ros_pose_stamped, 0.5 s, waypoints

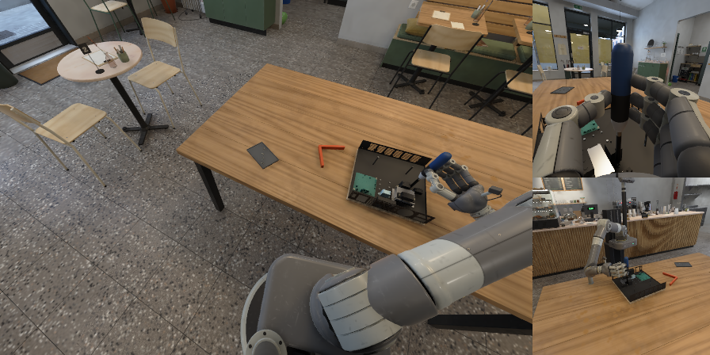R 570 -344 178, 70 70 14, 71 -70 -1, 26, tips 0 -26 176, 30 22 177, 0 23 178, -30 23 178. Base. Head 12 56. Camera 7 175 786, 55 11 -83, 21 -98 0
pose: {position: {x: 0.5701, y: -0.3440, z: 0.1784}, orientation: {x: -0.608, y: -0.250, z: -0.694, w: 0.294}}
gripper: {position: 0.0256}
thumb: {thumb_x: 0.0000, thumb_y: -0.0261, thumb_z: 0.1756}
index: {index_x: 0.0303, index_y: 0.0215, index_z: 0.1774}
middle: {middle_x: 0.0000, middle_y: 0.0228, middle_z: 0.1776}
ring: {ring_x: -0.0303, ring_y: 0.0229, ring_z: 0.1780}
base: {forward: 0.0000, left: 0.0000, turn_left: 0.000}
head: {pan: 0.209, tilt: 0.977}

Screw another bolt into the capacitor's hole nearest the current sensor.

pose: {position: {x: 0.5714, y: -0.3445, z: 0.1733}, orientation: {x: -0.608, y: -0.245, z: -0.694, w: 0.299}}
gripper: {position: 0.0107}
thumb: {thumb_x: 0.0000, thumb_y: -0.0024, thumb_z: 0.1664}
index: {index_x: 0.0303, index_y: 0.0099, index_z: 0.1734}
middle: {middle_x: 0.0000, middle_y: 0.0076, middle_z: 0.1723}
ring: {ring_x: -0.0303, ring_y: 0.0101, ring_z: 0.1732}
